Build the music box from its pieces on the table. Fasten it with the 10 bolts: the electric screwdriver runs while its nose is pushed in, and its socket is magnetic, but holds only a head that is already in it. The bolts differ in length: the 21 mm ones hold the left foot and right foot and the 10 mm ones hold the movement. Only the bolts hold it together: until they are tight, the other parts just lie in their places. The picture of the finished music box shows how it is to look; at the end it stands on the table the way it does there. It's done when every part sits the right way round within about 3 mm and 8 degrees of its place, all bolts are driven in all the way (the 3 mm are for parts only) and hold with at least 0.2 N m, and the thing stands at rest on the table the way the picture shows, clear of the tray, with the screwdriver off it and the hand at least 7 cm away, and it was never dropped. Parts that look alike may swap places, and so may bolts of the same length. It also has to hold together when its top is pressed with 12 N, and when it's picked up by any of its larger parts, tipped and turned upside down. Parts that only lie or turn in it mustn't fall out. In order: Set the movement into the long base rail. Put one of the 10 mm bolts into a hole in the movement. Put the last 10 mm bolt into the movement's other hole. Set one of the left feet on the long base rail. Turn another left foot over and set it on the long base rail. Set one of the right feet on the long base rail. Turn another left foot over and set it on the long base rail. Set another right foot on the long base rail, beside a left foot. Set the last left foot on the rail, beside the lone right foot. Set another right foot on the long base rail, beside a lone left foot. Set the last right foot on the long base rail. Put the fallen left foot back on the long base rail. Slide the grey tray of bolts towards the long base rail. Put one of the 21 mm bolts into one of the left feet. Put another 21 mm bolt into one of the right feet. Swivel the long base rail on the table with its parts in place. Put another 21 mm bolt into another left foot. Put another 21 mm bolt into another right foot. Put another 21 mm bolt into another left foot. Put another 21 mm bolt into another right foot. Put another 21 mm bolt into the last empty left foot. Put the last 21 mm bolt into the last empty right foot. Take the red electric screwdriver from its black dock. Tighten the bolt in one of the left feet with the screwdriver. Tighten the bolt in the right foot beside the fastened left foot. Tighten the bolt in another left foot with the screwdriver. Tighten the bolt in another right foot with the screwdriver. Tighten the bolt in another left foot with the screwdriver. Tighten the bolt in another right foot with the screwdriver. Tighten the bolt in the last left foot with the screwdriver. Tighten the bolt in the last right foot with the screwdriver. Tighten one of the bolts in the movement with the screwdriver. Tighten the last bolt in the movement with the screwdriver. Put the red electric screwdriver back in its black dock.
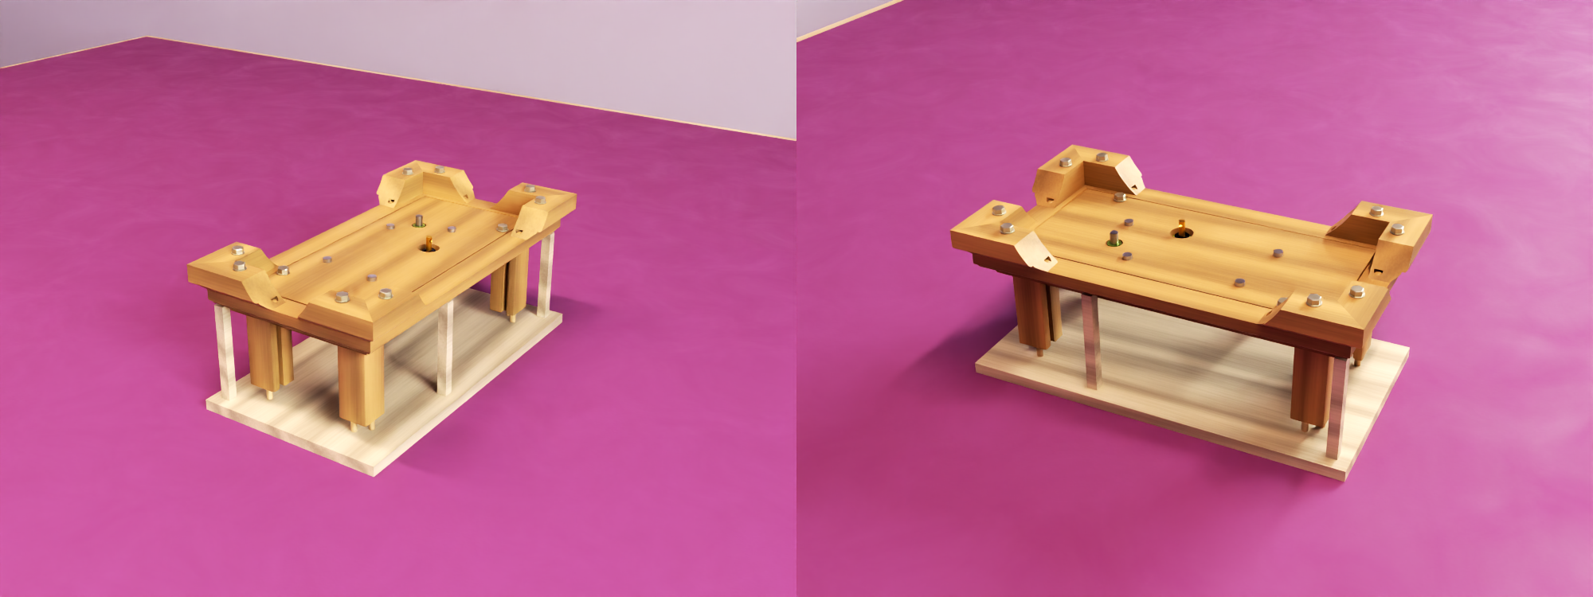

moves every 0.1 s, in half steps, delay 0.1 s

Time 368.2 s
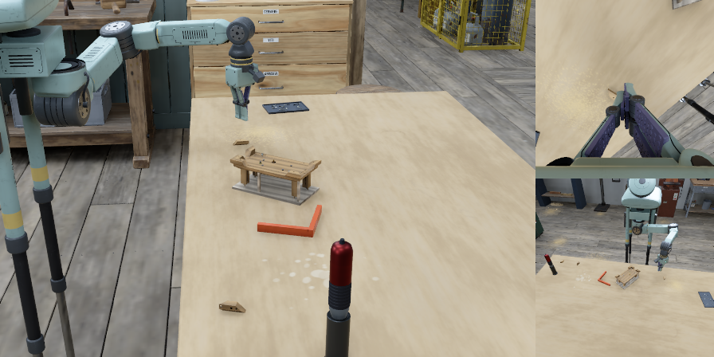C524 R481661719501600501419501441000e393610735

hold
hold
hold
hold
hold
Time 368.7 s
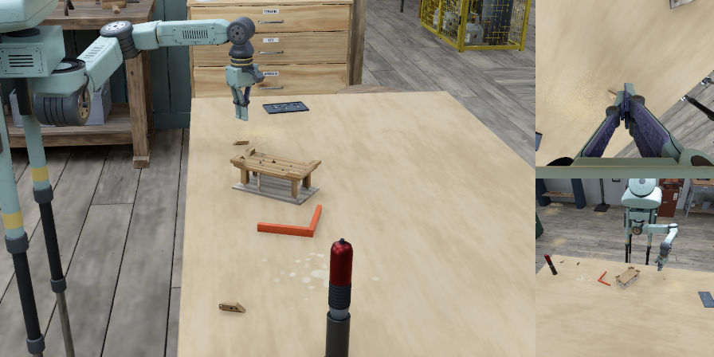C524 R481662720501600501426501433000e392610735

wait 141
R500498500
R498490501500498500500
R495486505500490500530
R485502517500466500500
R474526531500444500500
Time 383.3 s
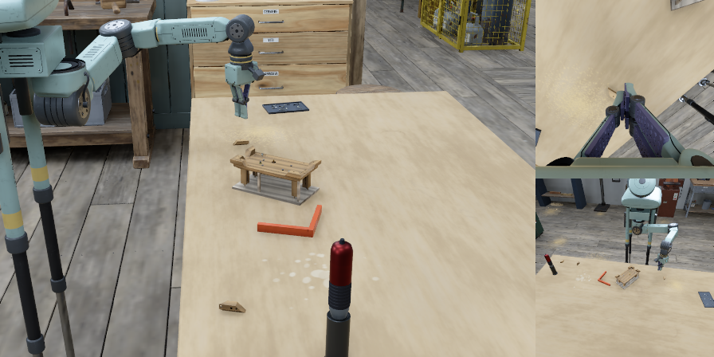C524 R479660722501600501434501425006e390609736

R468540537498432500500
R470544538498428500500
R470542536500430502500
R468540535500434502500
R472532530500448500500
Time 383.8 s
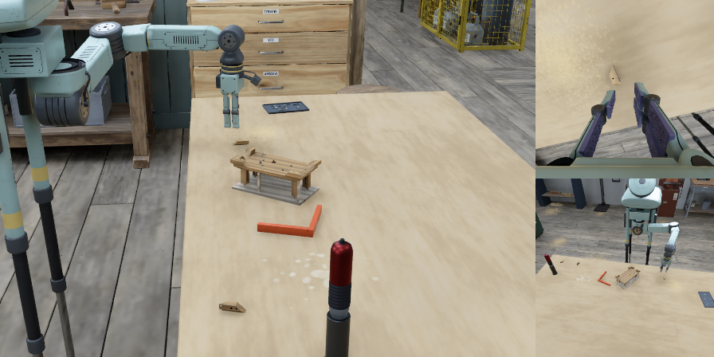C524 R471671732499600500489500401030e381612738

R482522520500464498500
R491512510500482500500
R498504501500494500500
R500500500
hold
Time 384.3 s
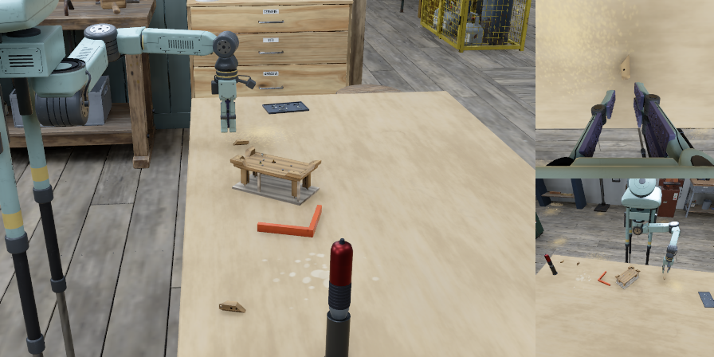C524 R469674734500600500507500400030e378612738

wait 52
R502500500500500500497
R508506500500498500507
R517512498500496500500
R525524498500492500500
R529532499500490500500
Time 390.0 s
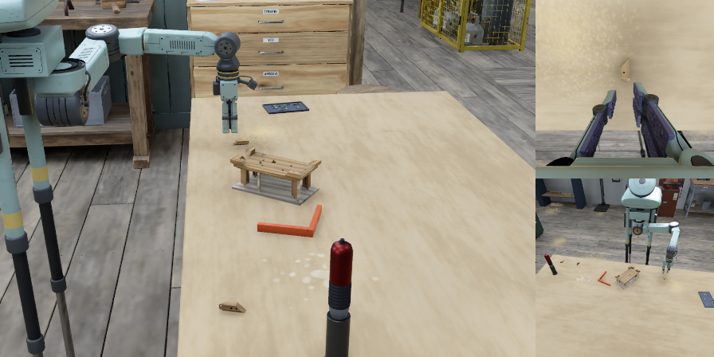C524 R471676734500600500508500400027e382614738

R529536501500492500500
R526534502500494500500
R516530502
R504524501
R500512502
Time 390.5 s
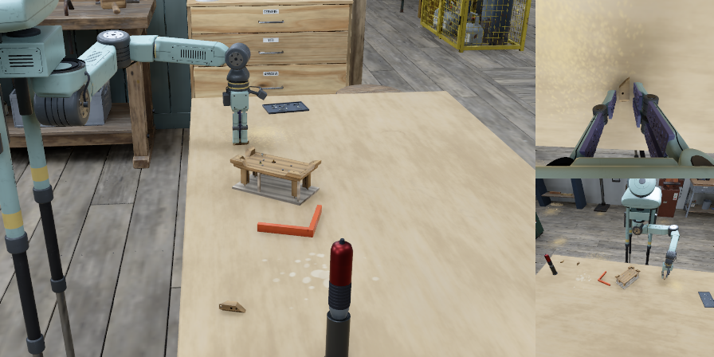C524 R477685734500600500514500401027e387618738

hold
hold
R500500500500500500473
hold
hold
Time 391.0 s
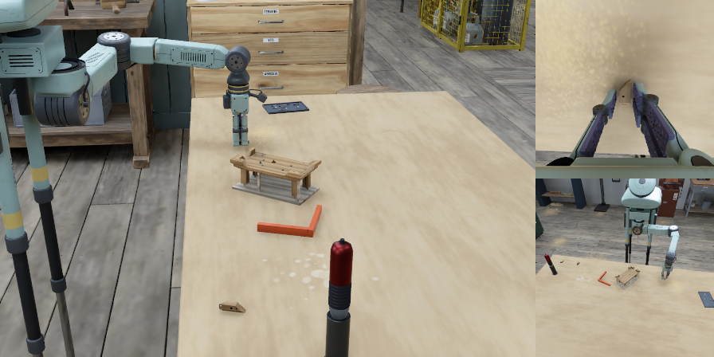C524 R477685735500600500514500401021e387618738

hold
hold
hold
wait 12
R500498500
R500488500
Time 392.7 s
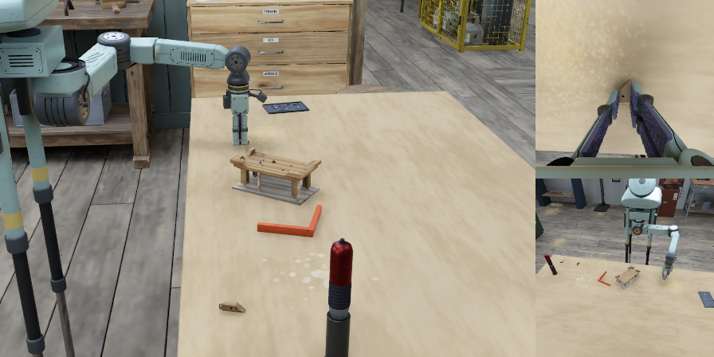C524 R477685735500600500514500401016e387618738

R500474498
R504456491500516500500
R507444479500538500500
R510446468500558500500
R510454461500570500500
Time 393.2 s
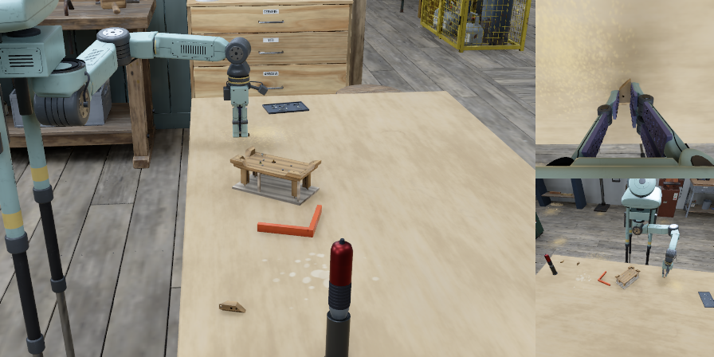C524 R478676732500600500496500400016e388613737

R510462459500574500500
R511460457500576500500
R513464456500576500500
R515472456500576502500
R515476456500576500500
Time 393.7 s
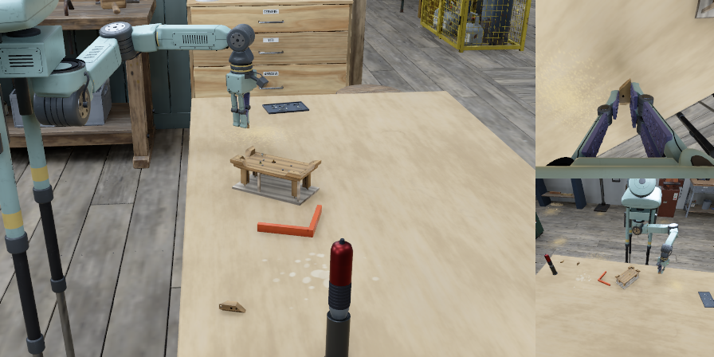C524 R481665721500600500434500424016e393611735

R513478456500578500500
R511482457500576500500
R509486457500576500500
R509490455500576500500
R511492455500576500500
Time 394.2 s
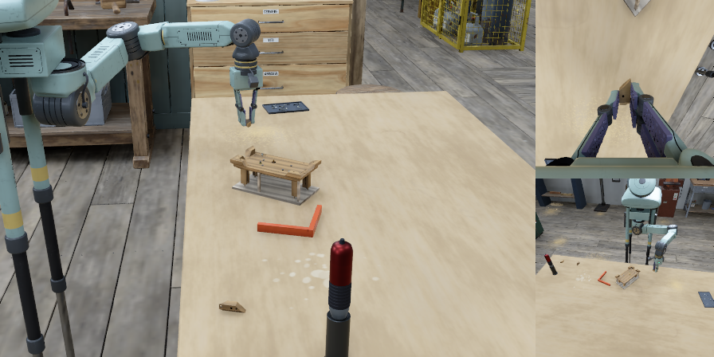C524 R484661709500600501401500484016e398611734

R513496456500576500500
R513500458500576500500
R511502457500578500500
R511502457500576500500
R510500459500574500500
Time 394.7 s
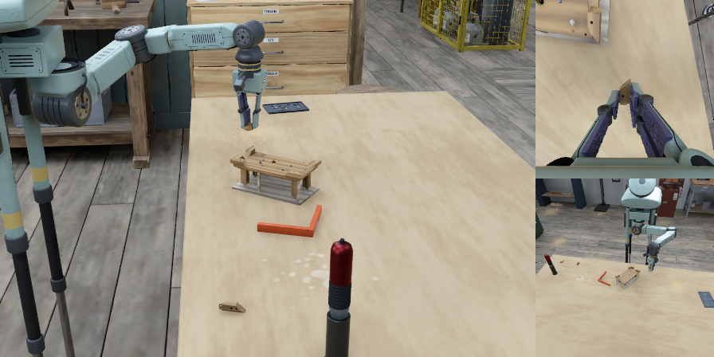C524 R487660698501600500414500551016e405613732

R512500460500574500500
R510498459500576500500
R509498455500576500500e524490487
R511498455500578500500e524482486
R513498458500576500500
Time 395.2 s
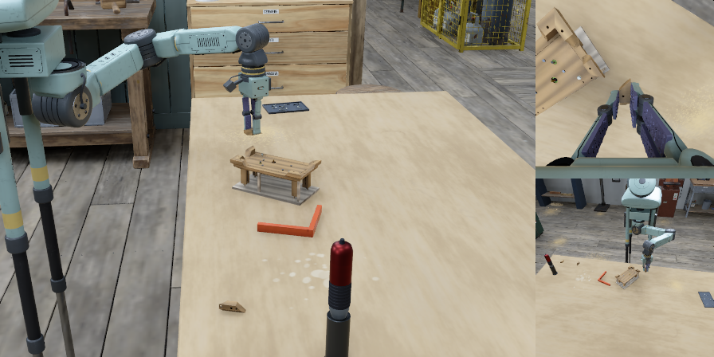C524 R490660687501600500466500594016e412613729

R515500458498576500500
R515502456498576500500
R515502458500576500500
R512502460500572500500
R507510473500552500500
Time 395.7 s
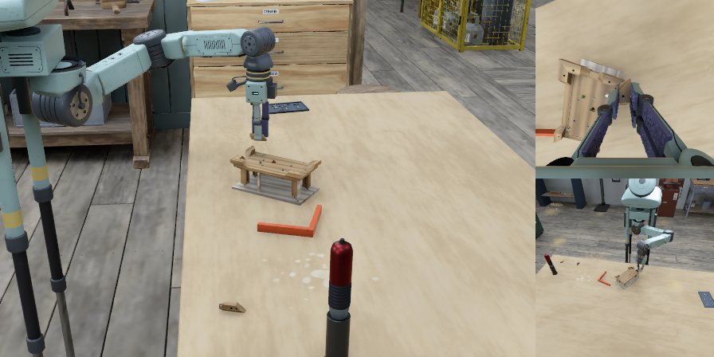C524 R493660676500600499534500594016e420615725

R503520486500528500500
R501518496500510500500
hold
R500502500
hold
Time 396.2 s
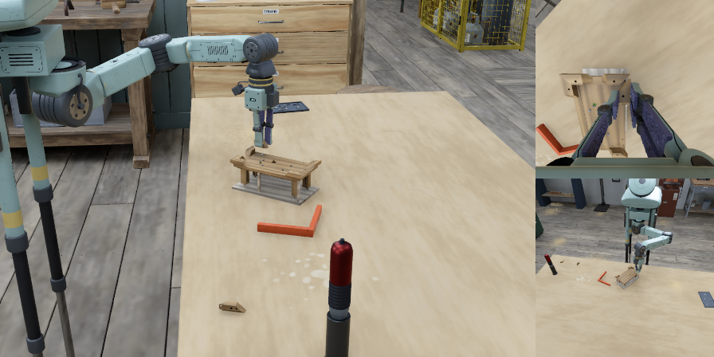C524 R494663673500600499551500586016e421617724

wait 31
R500502500
R498510500
R498518500500502498500
R498522500
R498518500
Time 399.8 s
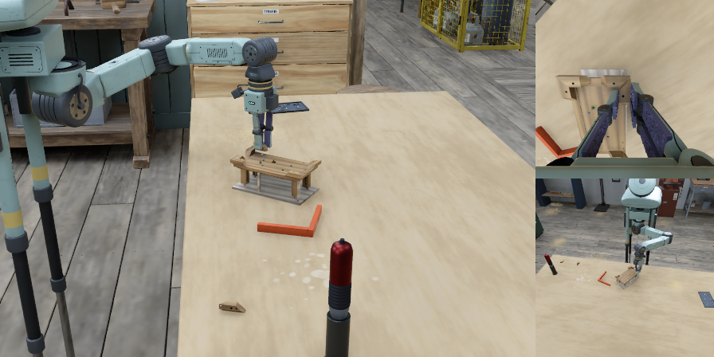C524 R494666673501600500552500585016e420618725

R498512501
R496506501
R498508501
R498508500
hold
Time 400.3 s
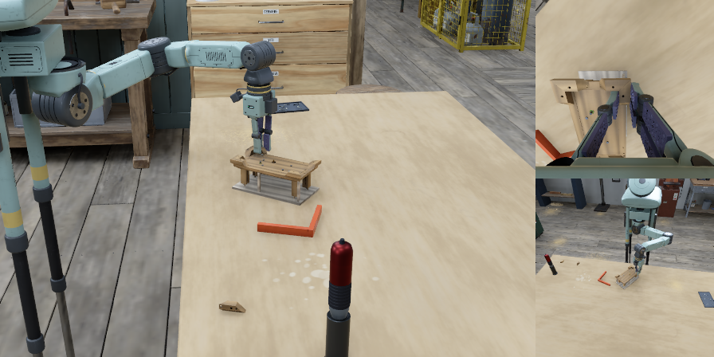C524 R493668673501600500552499586016e420619725

R499506498
hold
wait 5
R499506498500500502514
R499506498500500502508
hold
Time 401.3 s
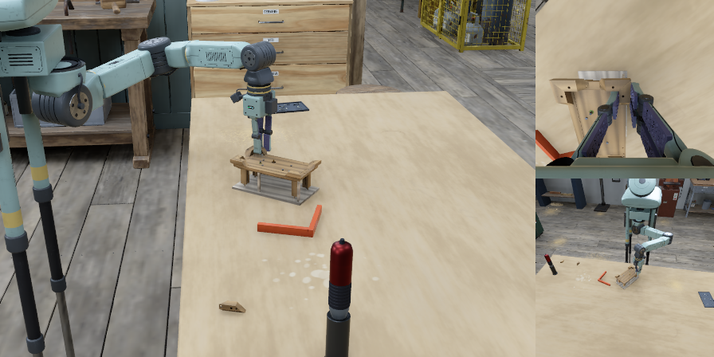C524 R493668673501600500552500586021e420619725

hold
hold
hold
R500494502
R500484502
R500474502
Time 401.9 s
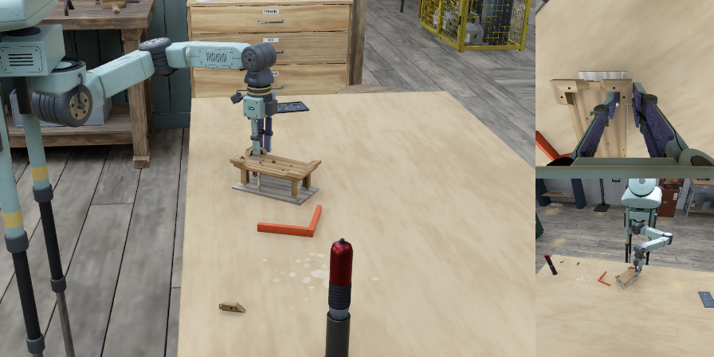C524 R493668673500600500552500586025e420619725

R500472500
R500476500
hold
hold
R500500500
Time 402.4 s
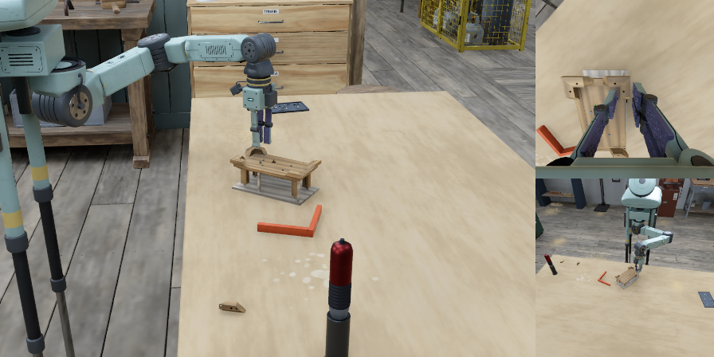C524 R493663673500600500552500586025e420617725

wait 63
R502498500
R502488500
R502474499
R501468496
R499470496
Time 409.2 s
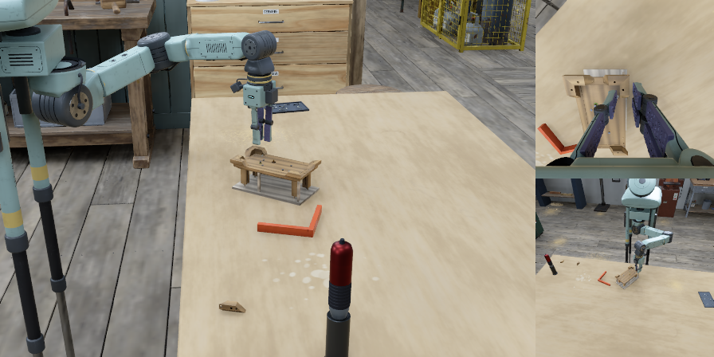C524 R493659673500600500552500586025e420614724

R500482498
R500494500
hold
hold
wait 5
B501496500
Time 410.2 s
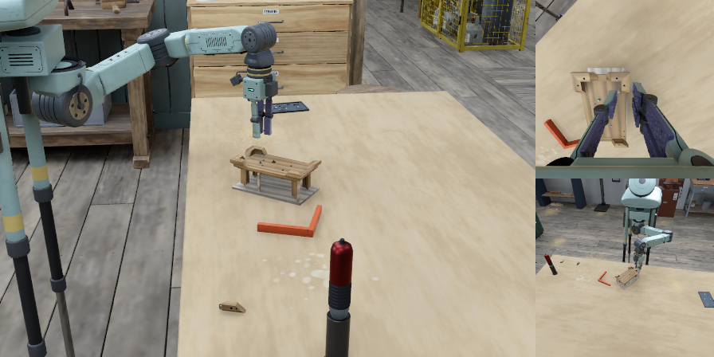C524 R493656672500600500552500586025e421613723

B504490500
B507482500
B510475500
B511469500
B513465499
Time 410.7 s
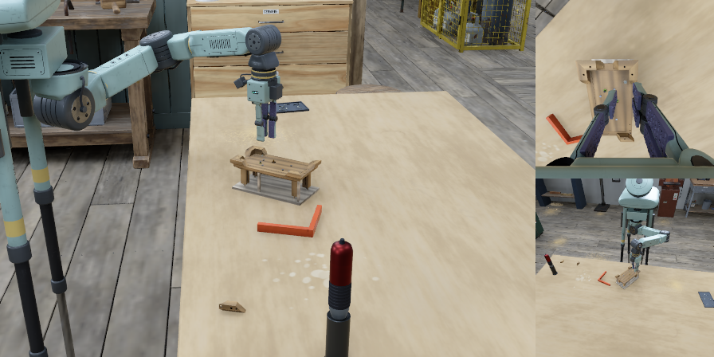C524 R497656663500600500552500586025e425613714

B514462499
B516459499
B516457500
B515458500
B515461500
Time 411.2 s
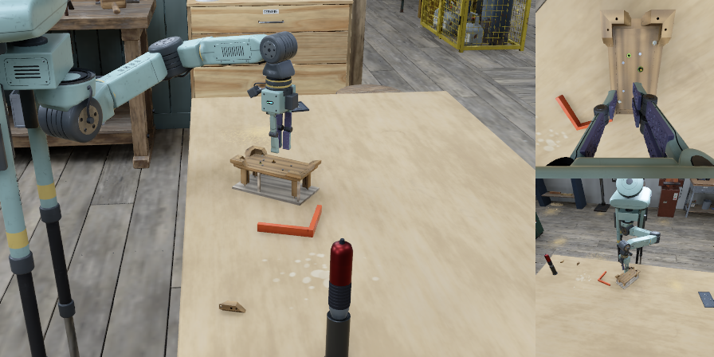C524 R507656642500600500552500585025e434613693

B514462500
B513466499
B511471499
B508478500
B506484500
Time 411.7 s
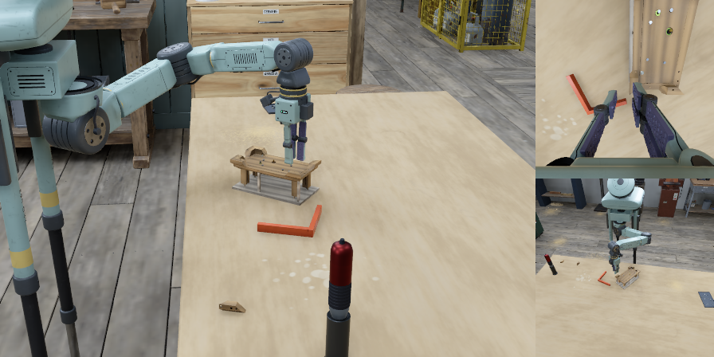C524 R514656625500600500552500585025e442613676

B503491500
hold
hold
hold
hold
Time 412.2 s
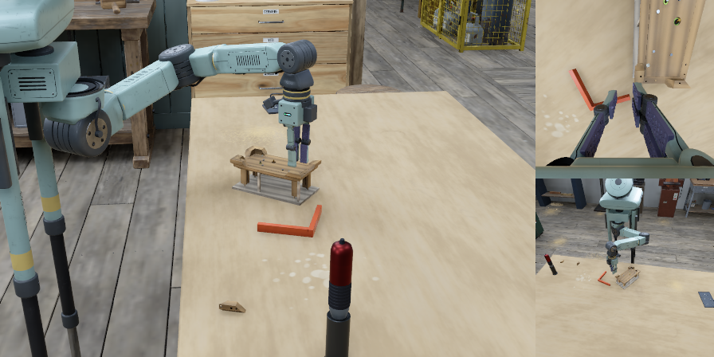C524 R515656623500600500552500585025e442613674

hold
hold
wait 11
R499500496500500500505
R498504483500498500500
R493508461
